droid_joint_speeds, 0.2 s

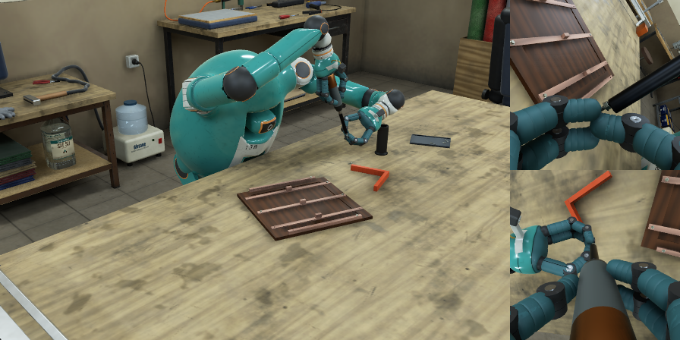R joints 133 50 -57 102 -72 91 7, 444 34 290, 11 33 -94, -13 -93 -34, 20, tips 0 -19 145, 12 17 146, -12 19 147. L joints 60 64 -18 111 -54 66 -94, 450 87 144, -14 -92 -37, -66 -19 73, 0, tips 0 5 129, 12 -4 131, -12 -4 131. Torso joints 339. Base. Camera 1508 -1330 813, -66 63 -41, 69 72 -1

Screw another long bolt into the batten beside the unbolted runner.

[0.00, 0.00, 0.00, 0.00, 0.00, 0.00, 0.00, 0.96, 0.000, 0.000, 0.000, 0.000, 0.000, 0.000, 0.000, 0.000, 0.000, -0.01, 0.02, 0.02, 0.01, 0.02, 0.01, 0.00, 1.00, 0.000, 0.000, 0.000, 0.000, 0.000, 0.000, 0.000, 0.000, 0.000, 0.000, 0.000, 0.000, 0.00]
